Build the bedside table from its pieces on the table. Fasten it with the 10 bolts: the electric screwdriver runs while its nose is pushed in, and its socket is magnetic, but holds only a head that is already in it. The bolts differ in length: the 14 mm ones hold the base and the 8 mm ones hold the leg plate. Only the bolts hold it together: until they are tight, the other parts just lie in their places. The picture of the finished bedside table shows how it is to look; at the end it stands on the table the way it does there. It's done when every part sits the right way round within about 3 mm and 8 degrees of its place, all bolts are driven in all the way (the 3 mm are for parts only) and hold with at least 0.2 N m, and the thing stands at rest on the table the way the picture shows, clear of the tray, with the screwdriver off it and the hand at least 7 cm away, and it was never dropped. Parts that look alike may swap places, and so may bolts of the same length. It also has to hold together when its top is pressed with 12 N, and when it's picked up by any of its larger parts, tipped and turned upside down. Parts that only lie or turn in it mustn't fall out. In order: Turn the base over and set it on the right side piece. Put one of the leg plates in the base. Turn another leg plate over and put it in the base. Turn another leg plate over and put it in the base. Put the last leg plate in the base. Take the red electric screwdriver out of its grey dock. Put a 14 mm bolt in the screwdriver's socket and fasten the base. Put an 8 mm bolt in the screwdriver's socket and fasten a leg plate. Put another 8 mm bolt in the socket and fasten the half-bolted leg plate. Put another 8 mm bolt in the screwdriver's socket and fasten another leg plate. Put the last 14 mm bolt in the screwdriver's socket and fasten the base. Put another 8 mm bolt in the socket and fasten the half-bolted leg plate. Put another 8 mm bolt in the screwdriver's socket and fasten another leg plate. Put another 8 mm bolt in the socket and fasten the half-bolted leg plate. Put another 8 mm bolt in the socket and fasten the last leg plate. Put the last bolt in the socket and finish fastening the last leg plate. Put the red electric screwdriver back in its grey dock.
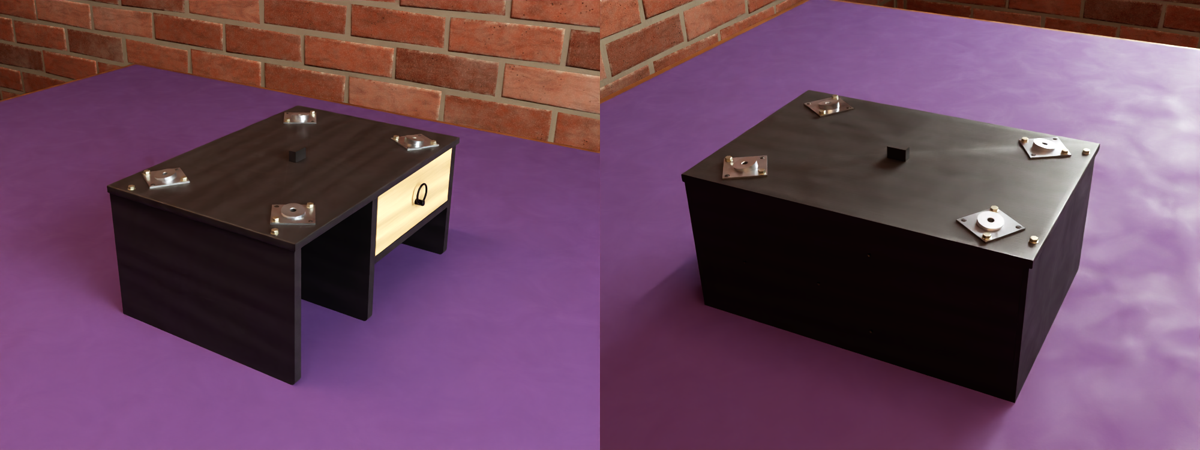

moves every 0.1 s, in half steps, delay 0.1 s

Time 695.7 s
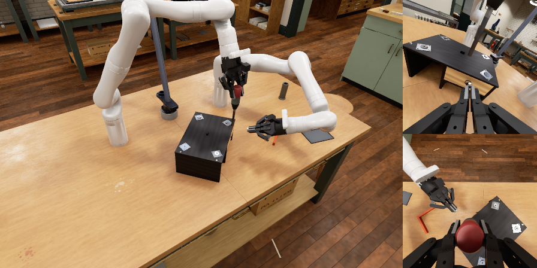C542 R543642470528591469417507445035e447570478 L561686468409532525517473595002e619636524

L435498491457518526500
L437502499470514519500
L446506505484508512500
L461506508
L481504504
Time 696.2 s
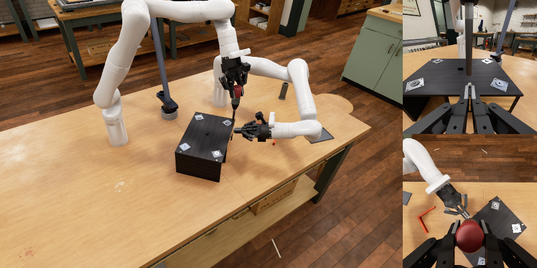C542 R543642470528591469417507445035e447570478 L546687469407524529530500595002e618642521

L497500502500498500500
hold
hold
hold
hold
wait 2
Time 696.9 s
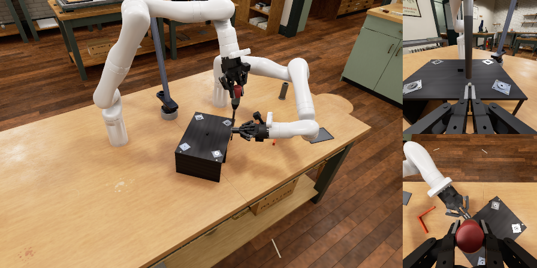C542 R543642470528591469417507445035e447570478 L546687469407524528529500596002e619642522

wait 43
R500504500 L500506500
R499522503 L502520499
R499538503 L502532499
R501544502 L499534498
R500536500 L497528499
R500528500 L500520500
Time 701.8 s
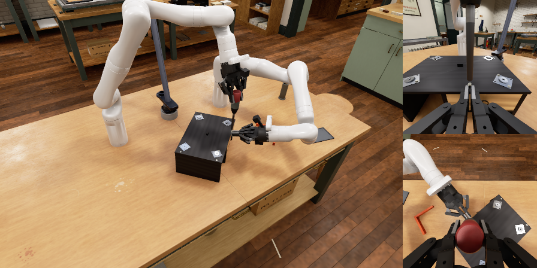C542 R544650470528591469416507445035e448571477 L546693469407524528529500596002e619646521

R499520498 L500512500
R500512500 L500506500
R498508501
R498506501
R500508500
